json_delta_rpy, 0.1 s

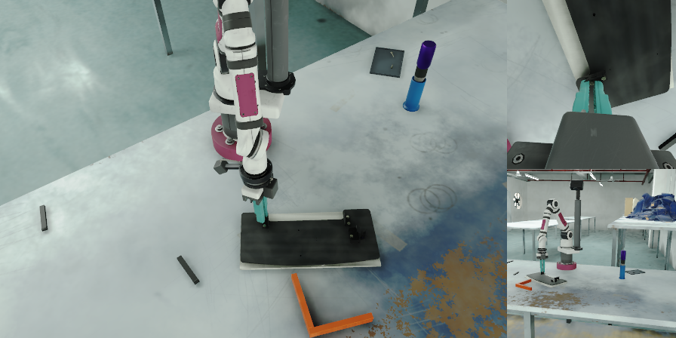R 270 115 35, 0 4 -100, 98 -21 0, 6. Camera 812 264 857, -63 -18 -76, -21 98 -6

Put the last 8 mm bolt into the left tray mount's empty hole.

{"arm": {"position": {"x": 0.0, "y": 0.0, "z": -2.8}, "grip": 0.00}}
